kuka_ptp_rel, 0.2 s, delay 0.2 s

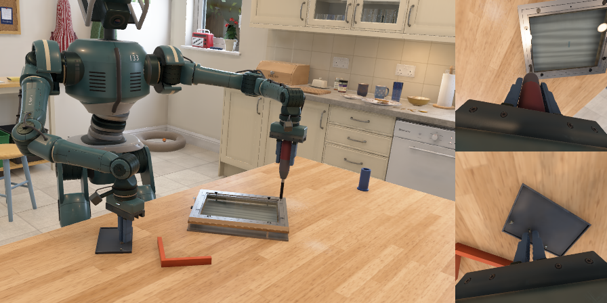R joints 55 15 -70 67 -124 85 114, 518 -79 22, 0 0 -100, -92 -40 0, 7. L joints 79 62 -78 73 85 -91 -41, 510 454 199, 0 0 -100, -79 -61 0, 35. Torso joints 418. Base. Camera 1623 -395 614, -84 47 -28, 47 88 7

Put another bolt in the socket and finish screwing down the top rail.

R: PTP_REL {A1 -0.11, A2 -0.05, A3 -0.07, A4 -0.38, A5 -0.05, A6 -0.33, A7 -0.23}
R: GRIP(8.2)
L: GRIP(0.7)
